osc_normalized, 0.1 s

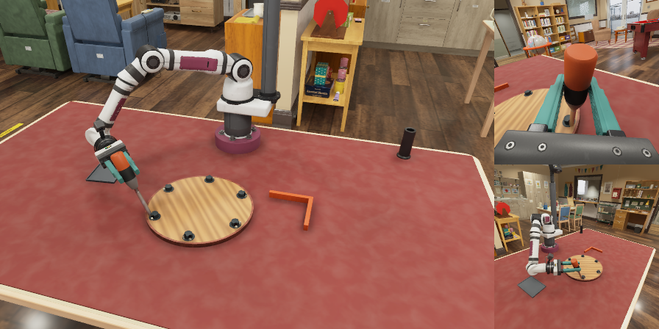R 489 -156 144, 63 78 -3, 75 -62 -23, 34. Camera 1225 368 724, -81 -22 -54, -27 96 1

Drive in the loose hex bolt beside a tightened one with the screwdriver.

[-0.001, -0.001, 0.008, 0.000, 0.000, 0.000, 0.39]
